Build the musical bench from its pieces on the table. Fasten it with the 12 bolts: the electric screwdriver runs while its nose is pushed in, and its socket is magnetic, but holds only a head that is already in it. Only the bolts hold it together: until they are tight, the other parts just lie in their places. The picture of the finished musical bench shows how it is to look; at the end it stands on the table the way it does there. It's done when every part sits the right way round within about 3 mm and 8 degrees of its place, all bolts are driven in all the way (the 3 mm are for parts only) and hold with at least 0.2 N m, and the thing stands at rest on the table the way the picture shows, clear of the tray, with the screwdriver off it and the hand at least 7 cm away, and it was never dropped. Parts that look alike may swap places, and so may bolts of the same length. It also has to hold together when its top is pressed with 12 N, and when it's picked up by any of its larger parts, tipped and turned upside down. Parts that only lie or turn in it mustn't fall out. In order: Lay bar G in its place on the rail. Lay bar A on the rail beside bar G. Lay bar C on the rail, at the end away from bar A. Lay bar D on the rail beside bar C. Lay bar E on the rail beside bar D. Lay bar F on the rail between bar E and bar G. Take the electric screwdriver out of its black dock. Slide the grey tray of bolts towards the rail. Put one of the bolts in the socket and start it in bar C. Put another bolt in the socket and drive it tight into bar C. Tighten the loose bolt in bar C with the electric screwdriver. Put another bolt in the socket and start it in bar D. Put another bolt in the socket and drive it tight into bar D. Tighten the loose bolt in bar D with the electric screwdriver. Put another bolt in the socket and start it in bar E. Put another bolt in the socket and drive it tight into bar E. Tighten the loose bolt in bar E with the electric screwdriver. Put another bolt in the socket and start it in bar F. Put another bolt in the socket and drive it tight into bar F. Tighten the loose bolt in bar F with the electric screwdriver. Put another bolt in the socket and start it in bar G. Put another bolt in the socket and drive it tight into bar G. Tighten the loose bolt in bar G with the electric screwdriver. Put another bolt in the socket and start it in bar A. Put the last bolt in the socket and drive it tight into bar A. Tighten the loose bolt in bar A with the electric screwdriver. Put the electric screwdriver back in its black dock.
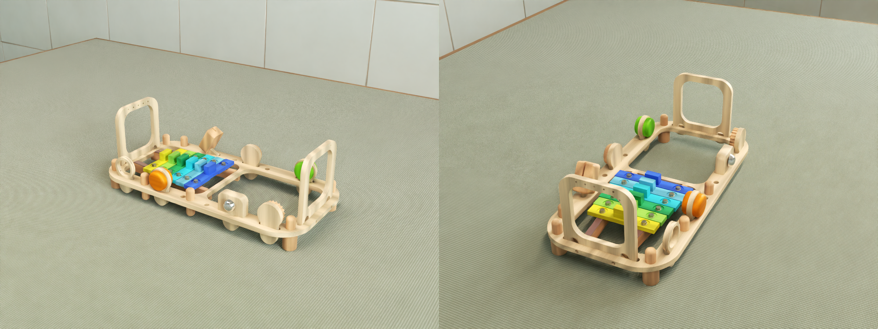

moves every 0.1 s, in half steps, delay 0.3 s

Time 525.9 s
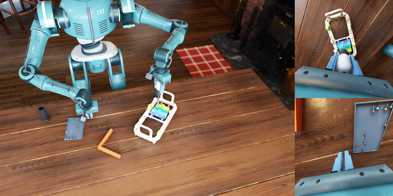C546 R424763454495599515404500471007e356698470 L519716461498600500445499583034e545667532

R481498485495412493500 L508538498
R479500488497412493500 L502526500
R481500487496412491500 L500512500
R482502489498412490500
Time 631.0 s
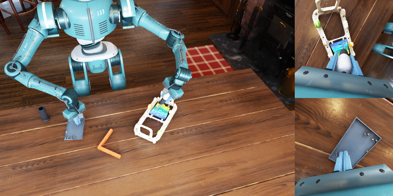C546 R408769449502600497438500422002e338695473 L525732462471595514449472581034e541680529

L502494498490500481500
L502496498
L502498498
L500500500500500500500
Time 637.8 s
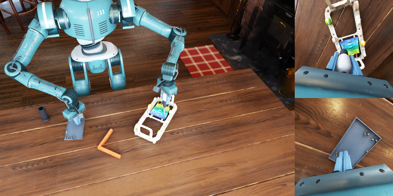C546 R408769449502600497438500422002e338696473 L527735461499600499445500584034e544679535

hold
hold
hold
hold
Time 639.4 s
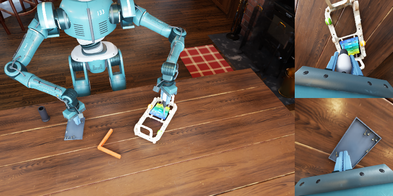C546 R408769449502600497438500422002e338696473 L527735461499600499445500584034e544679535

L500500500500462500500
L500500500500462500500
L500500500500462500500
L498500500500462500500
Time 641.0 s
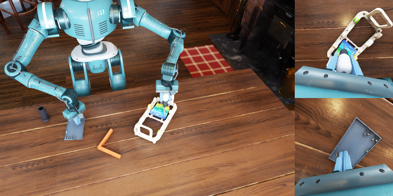C546 R408769449502600497438500422002e338696473 L528736460500600499400500497034e543682535

L502498498500486502500
hold
hold
hold
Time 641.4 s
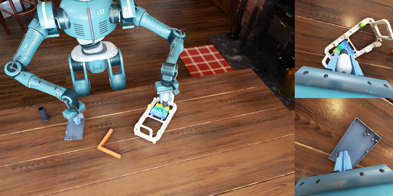C546 R408769449502600497438499422002e338695473 L528736460501600499403500474034e543682535

hold
hold
hold
hold
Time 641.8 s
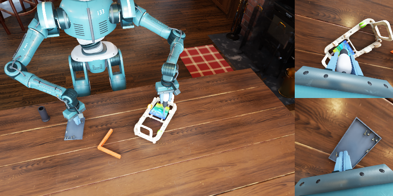C546 R408769449502600497438500422002e338695473 L528736460500600499404500473034e543682534

hold
hold
hold
hold
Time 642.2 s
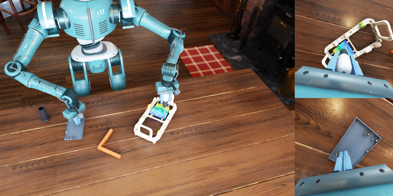C546 R408769449502600497438500422002e338695473 L528736460500600499404500474034e543682534

hold
hold
hold
hold
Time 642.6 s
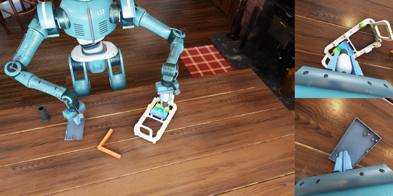C546 R408769449502600497438500422002e338695473 L528736460500600499404500474034e543682534

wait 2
L500504500
L500510500
L498514500
L500516500
hold
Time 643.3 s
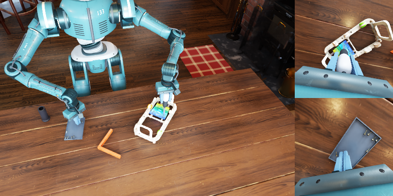C546 R408769449502600497438499422002e338695473 L528736460500600499404499474034e543682534

hold
hold
L500512500
hold
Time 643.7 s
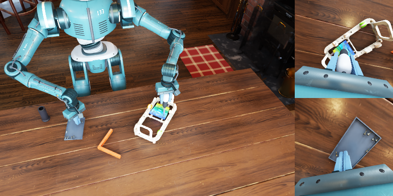C546 R408769449503600497438499422002e338695473 L528737460500600499404500474034e543682534

hold
L500512500
hold
hold
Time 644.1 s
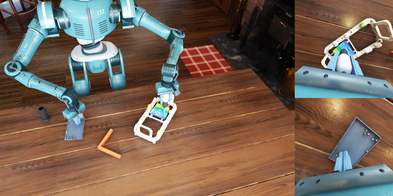C546 R408769449503600497438500422002e338695473 L528737460500600499404500474034e543682534

L500512500
hold
hold
L500512500
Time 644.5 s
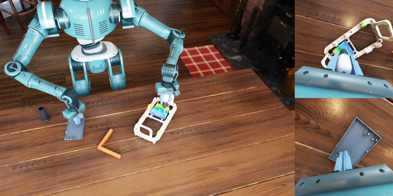C546 R408769449503600497438500422002e338695473 L528737460500600499404500474034e543682534

hold
hold
L500512500
hold
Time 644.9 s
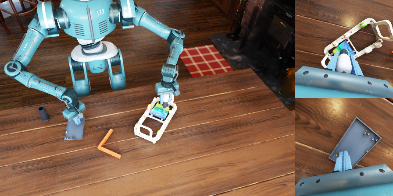C546 R408769449503600497438499422002e338695473 L528737460500600499404500474034e543682534

hold
L500512500
hold
hold
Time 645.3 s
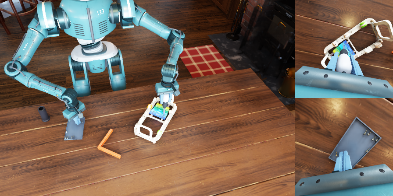C546 R408769449503600497438499422002e338695473 L528737460500600499404500473034e543683534

L500514500
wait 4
Le474570505
hold
hold
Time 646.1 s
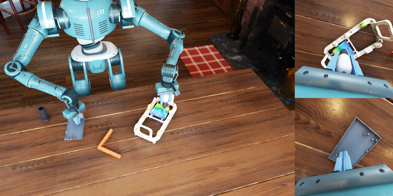C546 R408769449503600497438499422002e338695473 L528737460500600499404500473034e543683534

L500512502
hold
hold
L500514500
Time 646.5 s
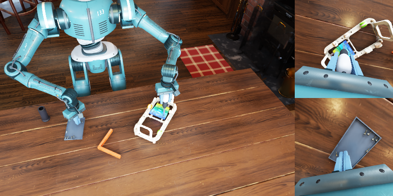C546 R408769449503600497438500422002e338696473 L528737460500600499404500474034e540691534

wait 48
R502498500 L500512500
R502492498 L498510500
R502486500502506502500 L498508500
R504480501502516502500 L500506500
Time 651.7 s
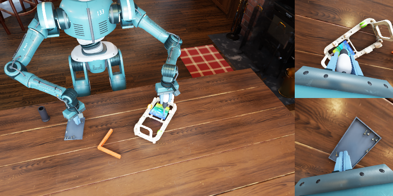C546 R408769449503600497438499422002e338695473 L528737460500600499404500474034e540691534

R511478506505532505500 L494504501499500496500
R518480511507550507500 L487500498500500490500
R525486516512568508500 L477502498501500482500
R530492517516584509500 L471504497501500475500
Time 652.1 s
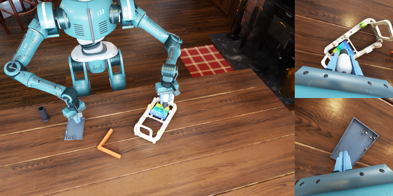C546 R408765449501600498432500427002e338695472 L528737460500600499404500473034e540691534

R536496518520592506500e535516500 L465508499500500469500
R538498519519596504500 L461510499502500467500
R541498521524594499500 L459512500501500465500
R543498520531588494500 L464510501500500469500e477498466
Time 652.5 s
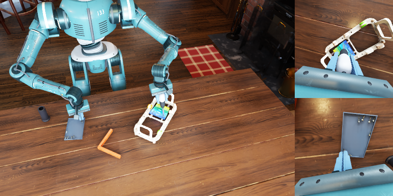C546 R414762451497600509404500471002e344697471 L523737460516599500405516473034e538691531

R545494522542584486500 L471504499502500477500e486486468
R549490523550576476500 L477494498501500485500
R551488521552566466500 L484478499500500492500e496478480
R548488517551558458500 L490460500500500500500e508464486
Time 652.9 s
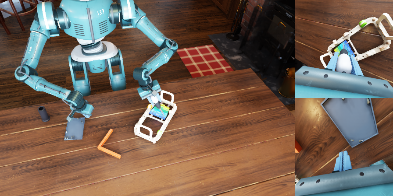C546 R422762455510596527407500536002e348702473 L516738460541591500412540474034e533692524

R547486513546554451500 L494442501500500508500e517450493
R547484509541552447500 L490428500500500512500e520440496
R548484507535550447500 L486424501500500520500e522434500
R551486509528548446500 L480432502498500533500e527438511
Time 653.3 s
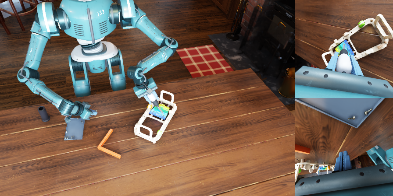C546 R432760459550573546434498575002e346710480 L513733460544590501413543474034e532687520

R551490511520540453500 L470446504498500543500e526450517
R551492511512530465500 L452460503498500545500
R551498511506518478500 L431478503499500539500
R547502511 L415494504499500529500e490508488
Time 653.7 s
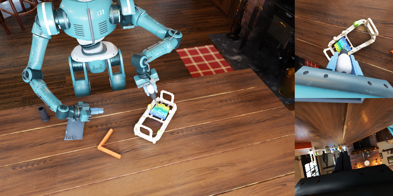C546 R442757461587536535463498593002e343721494 L510719460526596500407525474034e537675520

R541504511502502498500 L401502507499500516500
R532504510 L391506507
R522504506 L385508508
L385512508
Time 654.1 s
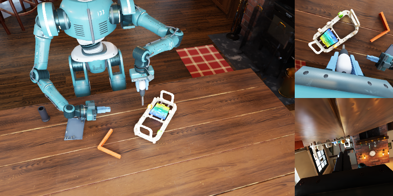C546 R452756463594523526473498596002e348728502 L494715461502600499404501473034e538672521

R502500502 L393512506
R500500502 L407512505e449502459
L430510505e464484470
L452506505
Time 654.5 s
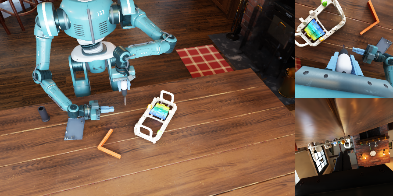C546 R456757464594522526474498596002e351729502 L470717462500600499404500473034e528675511

L472502505
hold
hold
hold
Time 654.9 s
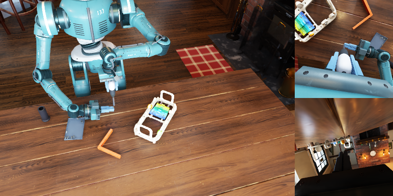C546 R456757464594522526474498596002e352728502 L457719463500600499404500473034e520674504

hold
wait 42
L500506502e502496500
L499518504
L499522506
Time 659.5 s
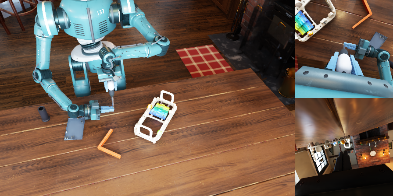C546 R456757464594522526474498596002e352728502 L456719463500600499404500473034e519675504

L497516505
hold
hold
L500500500
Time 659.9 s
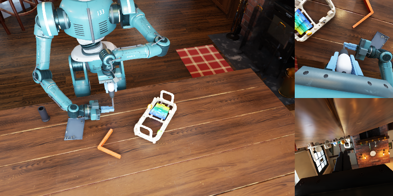C546 R456757464594522526474498596002e352728502 L456723464500600499404500473034e519675504

hold
hold
hold
hold
hold
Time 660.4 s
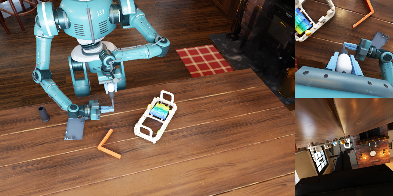C546 R456757464594522526474498596002e352728502 L456724464500600499404500473034e519676504

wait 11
L502500500
hold
L500502498
L500502498
L500502500
L500502502
hold
L500498500
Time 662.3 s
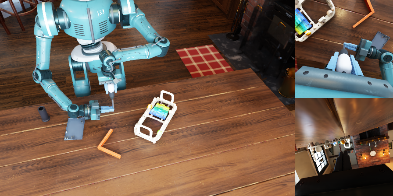C546 R456757464594522526474498596002e352728502 L456724464500600499404500473034e519676504

hold
hold
hold
hold
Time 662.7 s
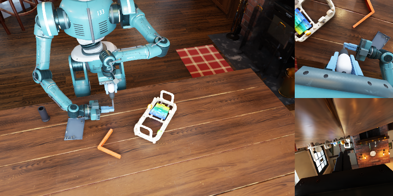C546 R456757464594523526474498596002e352728502 L456724464500600499404500473034e519676504

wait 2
L500500500
hold
L500502500
L500502502
hold
L501500504
L498500502
L498500498
hold
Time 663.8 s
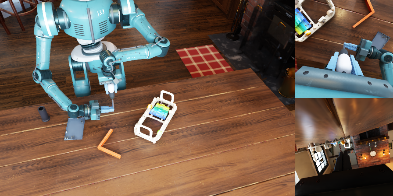C546 R456757464594523526474498596002e352728502 L456725464500600499404500473034e519676504

L500500498
L502500498
L504500499
L502500502
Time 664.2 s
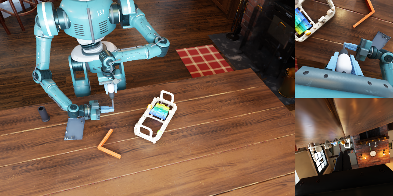C546 R456757464594523526474498596002e352728502 L456725464501600499404500473034e519676504

hold
hold
L500498500
hold
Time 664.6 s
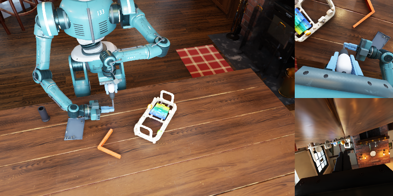C546 R456757464594523526474498596002e352728502 L456725464500600499404500473034e520677505

hold
hold
hold
L500500500
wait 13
L500500500500510500500
L500500500500524500500
L500500500500534500500
L500500500500538500500
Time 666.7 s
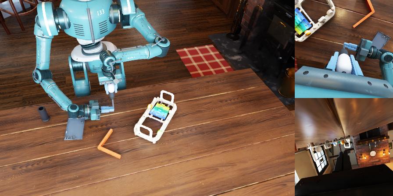C546 R456757464594523526474498596002e352728502 L456725464500600499403500474034e519677504

L500500500500538500500
L498498500500538498500
L498500500500538498500
L500500500500538500500
